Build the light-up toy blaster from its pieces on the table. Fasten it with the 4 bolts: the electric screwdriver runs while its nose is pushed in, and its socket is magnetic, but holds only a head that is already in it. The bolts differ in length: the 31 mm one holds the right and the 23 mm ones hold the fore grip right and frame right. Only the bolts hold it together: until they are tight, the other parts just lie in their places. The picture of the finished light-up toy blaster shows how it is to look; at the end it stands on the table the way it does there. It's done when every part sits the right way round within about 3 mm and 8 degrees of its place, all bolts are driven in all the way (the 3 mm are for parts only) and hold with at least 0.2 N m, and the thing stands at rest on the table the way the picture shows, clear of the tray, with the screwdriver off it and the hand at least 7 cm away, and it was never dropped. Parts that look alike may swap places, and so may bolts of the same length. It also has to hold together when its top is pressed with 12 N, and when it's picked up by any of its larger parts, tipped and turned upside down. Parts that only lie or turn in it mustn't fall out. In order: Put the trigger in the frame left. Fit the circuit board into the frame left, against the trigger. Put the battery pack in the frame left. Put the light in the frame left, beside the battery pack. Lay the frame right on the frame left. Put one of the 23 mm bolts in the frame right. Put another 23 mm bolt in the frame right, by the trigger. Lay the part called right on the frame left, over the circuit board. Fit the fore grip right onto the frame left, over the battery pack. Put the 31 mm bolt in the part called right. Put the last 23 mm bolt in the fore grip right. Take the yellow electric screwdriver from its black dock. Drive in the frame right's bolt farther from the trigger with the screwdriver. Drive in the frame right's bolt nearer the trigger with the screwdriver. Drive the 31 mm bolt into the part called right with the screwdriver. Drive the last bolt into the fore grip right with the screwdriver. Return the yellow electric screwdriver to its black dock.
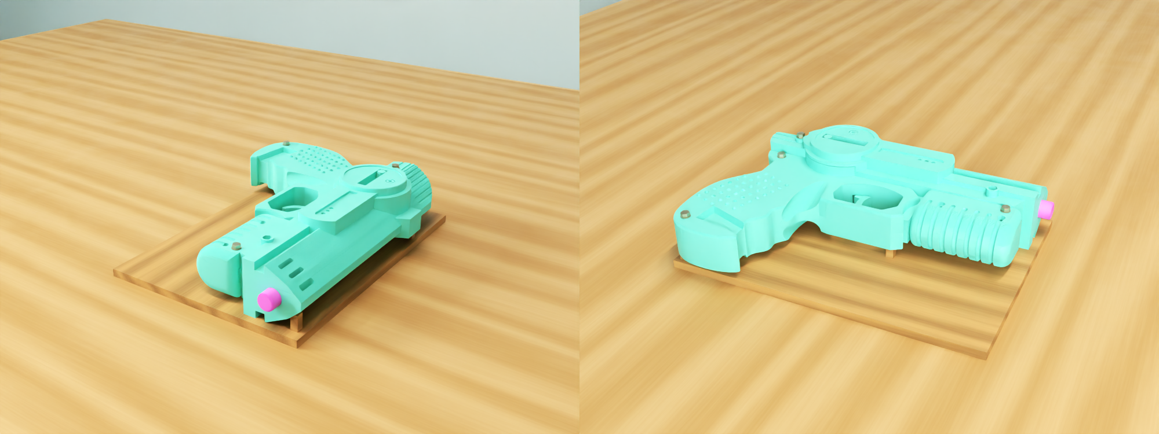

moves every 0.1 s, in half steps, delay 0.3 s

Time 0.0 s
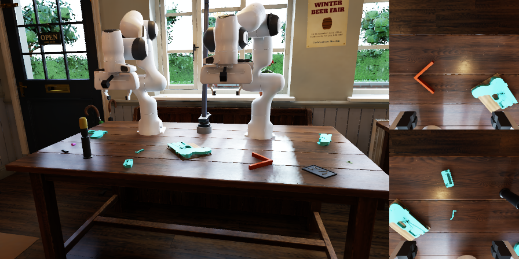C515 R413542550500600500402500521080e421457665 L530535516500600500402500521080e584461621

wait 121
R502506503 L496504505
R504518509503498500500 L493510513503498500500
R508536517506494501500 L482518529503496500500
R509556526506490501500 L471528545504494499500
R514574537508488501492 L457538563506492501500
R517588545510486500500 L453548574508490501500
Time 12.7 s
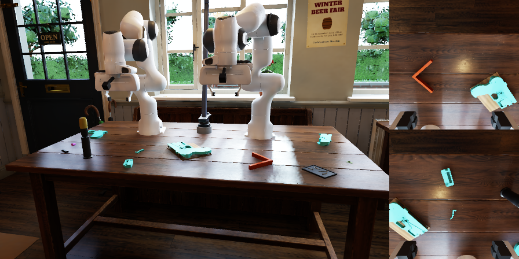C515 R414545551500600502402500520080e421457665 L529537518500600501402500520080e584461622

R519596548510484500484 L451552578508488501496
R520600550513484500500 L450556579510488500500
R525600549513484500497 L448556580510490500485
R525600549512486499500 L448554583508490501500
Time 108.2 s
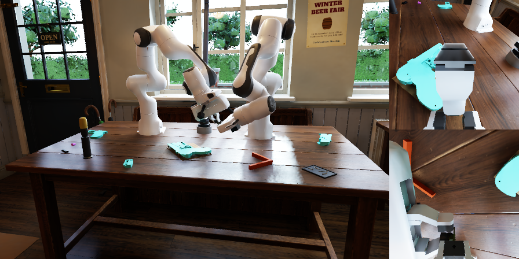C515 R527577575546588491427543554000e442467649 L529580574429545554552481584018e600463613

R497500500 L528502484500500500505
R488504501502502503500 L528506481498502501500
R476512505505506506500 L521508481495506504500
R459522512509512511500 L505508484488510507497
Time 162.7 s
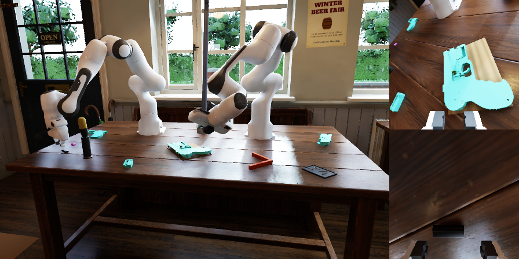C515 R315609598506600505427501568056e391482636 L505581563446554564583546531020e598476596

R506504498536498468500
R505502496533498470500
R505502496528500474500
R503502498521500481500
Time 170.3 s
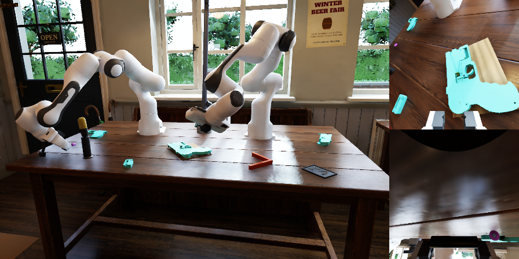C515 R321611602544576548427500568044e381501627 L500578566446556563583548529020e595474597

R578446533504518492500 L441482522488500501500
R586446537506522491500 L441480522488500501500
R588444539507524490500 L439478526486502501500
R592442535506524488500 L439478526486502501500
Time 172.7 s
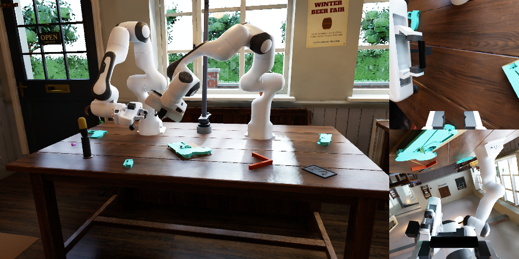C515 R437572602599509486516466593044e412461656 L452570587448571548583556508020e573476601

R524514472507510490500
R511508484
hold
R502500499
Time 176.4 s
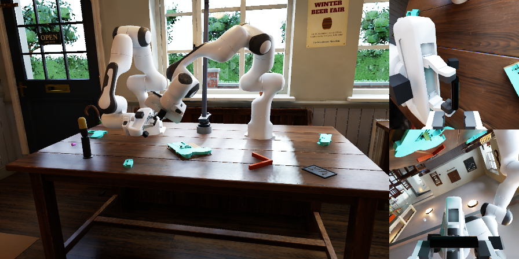C515 R447577592597498477520457588044e414467645 L450573589446570547582556509020e571478600

L489514509
L492508506
L496504505
L498502501
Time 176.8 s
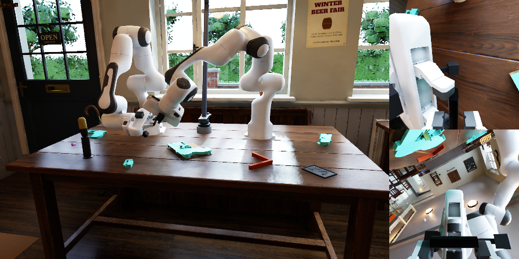C515 R447577592597498477520457588044e414467645 L447578592446570547582557509020e568481598

L500502500
L500500500500500500480
hold
L500500500
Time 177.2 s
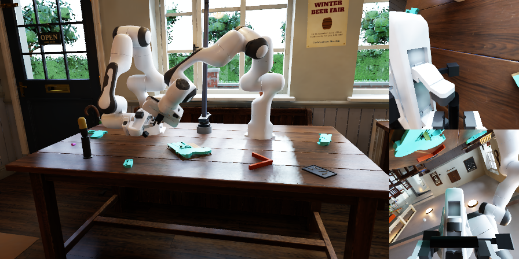C515 R447577592597498477520457588044e414467645 L447578593446570547582557509020e568481598

hold
hold
hold
hold
hold
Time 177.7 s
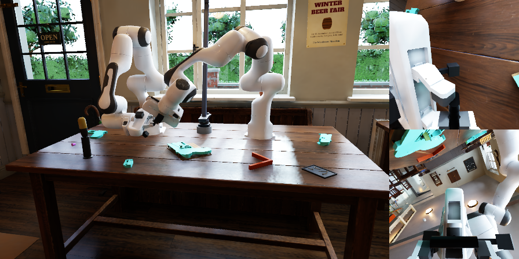C515 R447577592597498477520457588044e414467645 L447578593446570547582557509010e568481598

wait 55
R500500500499500498514
R499500498500500500509
R497498500500500500500e507500500
R493498500
R488502504
R476502505
R465500507
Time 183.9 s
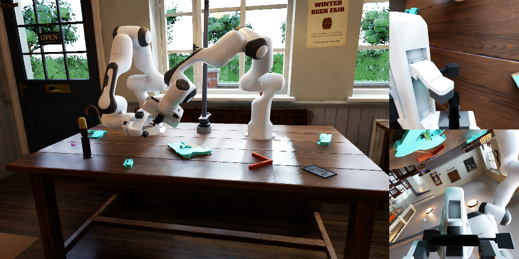C515 R447577592597498477520457588053e414467645 L447578593446570547582557510010e568481598

R457500510 L505504504499496496500
R451500512502500499500 L516510508496494488500
R458502514509498498500 L531520514491490479500
R469506516518496497500 L545530519488484469500
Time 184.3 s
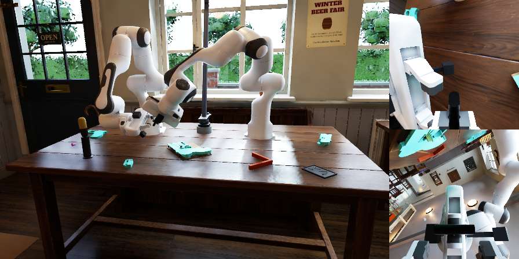C515 R442577593597498477520457588053e413468644 L447578593446570547582557509010e568481598

R490508520528492494500 L555538523485480461500
R505510524540490492500 L565544526480478457500
R518510524548488491500 L568546526477476457500
R525512526553488490500 L568548526477474457500
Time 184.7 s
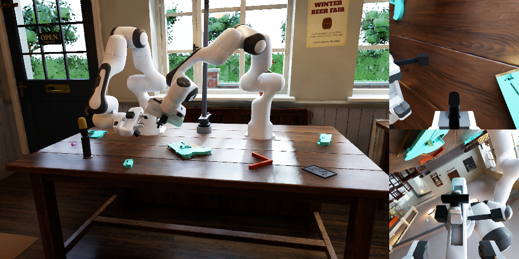C515 R434577596597498478519451585053e410469644 L453583595453579540588545514010e566476605

R528514527554486491500 L567546525477474460500
R529514528552486493500 L565542526476474463500
R529514525554486494500 L557540522477478470500
R529512525555488496500 L545540516481482475500
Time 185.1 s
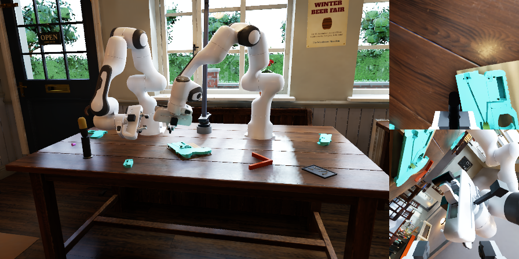C515 R436580601599498485509424565053e410470642 L466592601475594521595519526010e562470619

R529514525553486497500 L533540510487488483500
R529516525553486497500 L519536508491494489500
R527516522550488500500 L511530504495496494500
R523512520544490502500e519508488 L504520502
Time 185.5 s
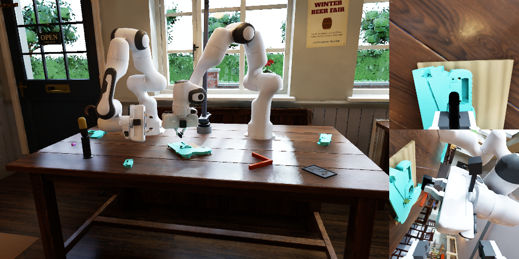C515 R442583607600498494500404530053e412471640 L478601605495600504591503541010e557468628

R518508517533492500500 L500510500500500500500
R511506511523494500500
R506504505513496500500 L500500500
hold
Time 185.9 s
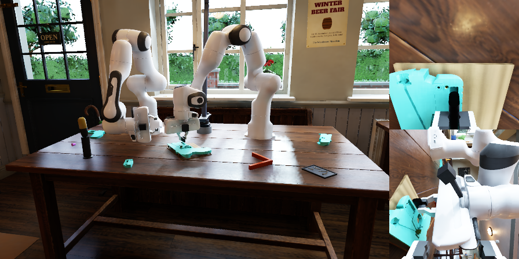C515 R448586611600498502498400492053e415473637 L481607606500600500590500544010e554471629

R501500502
hold
hold
hold
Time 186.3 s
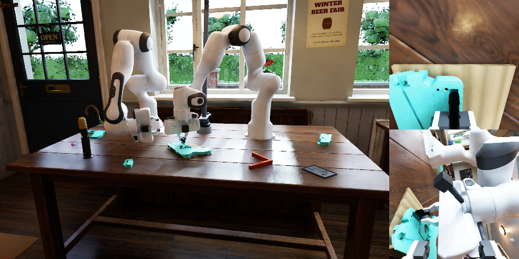C515 R450587613600497505498402481053e417474636 L481608606500600500590500544010e553471629

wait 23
L500500500
L500502500
L500504500
L502506499
L500506497
L499506498
L500504500
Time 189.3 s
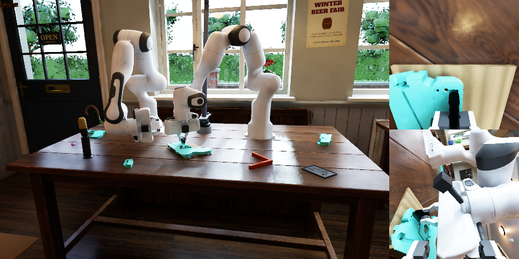C515 R450587613600497505498402481053e417474636 L481608606500600500590500544010e553471629

L500504500
L500504500
hold
hold
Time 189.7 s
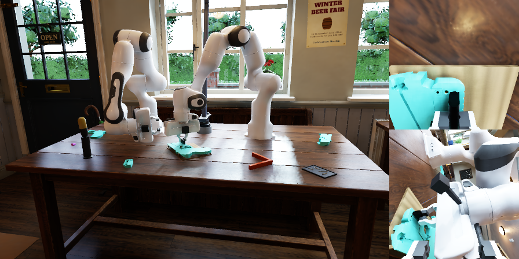C515 R450587613600497505498402481053e417474636 L481609606500600500590500544010e552472628

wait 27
L501500502
L501496502
L500496500
hold
L502500499
hold
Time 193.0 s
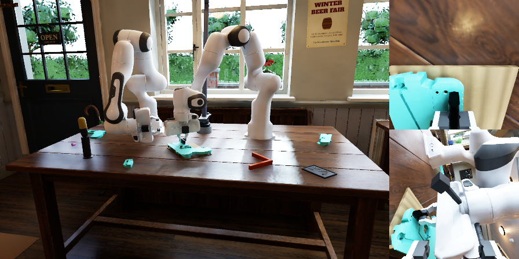C515 R450587613600497505498402481053e417474636 L481609606500600500590500544010e552472628

L500504500
L498504501
L500506500
hold
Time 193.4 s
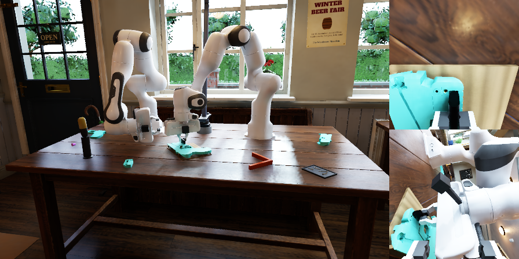C515 R450587613600497505498402481053e417474636 L481609606500600500590500544010e552472628

hold
hold
hold
hold
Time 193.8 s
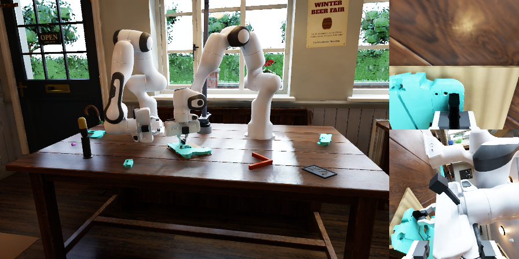C515 R450587613600497505498402481053e417474636 L481610606500600500590500544010e552472628

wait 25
L500502500
L500504500
L501508502
L500508500
L500506500
L498504501500500500515
L498502501500500500507
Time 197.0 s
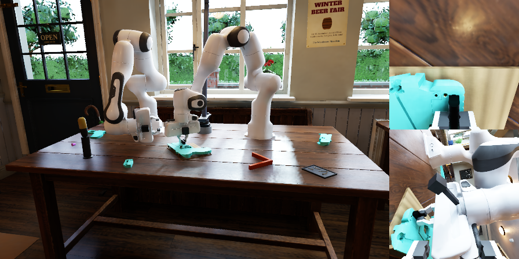C515 R450587613600497505498402481053e417474636 L481611606500600500590500544010e551473627

hold
hold
hold
hold
